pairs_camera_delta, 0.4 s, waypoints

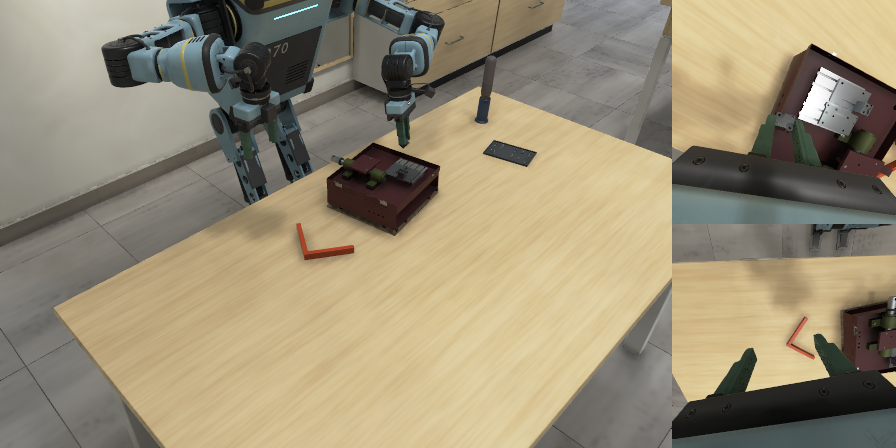R -181 -190 1400, 0 78 62, 57 -51 64, 80. L 199 -250 1699, 14 86 48, -43 50 -75, 24. Base. Camera 1768, 0 -78 -62

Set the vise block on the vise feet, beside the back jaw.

R: position x=+0 y=+0 z=+0 rotation rx=+0.0 ry=+0.0 rz=-0.1 | L: position x=-16 y=+29 z=-64 rotation rx=-10.5 ry=+19.8 rz=-17.8 grip=-24 | base forward=+0 left=+0 turn_left=+0.0
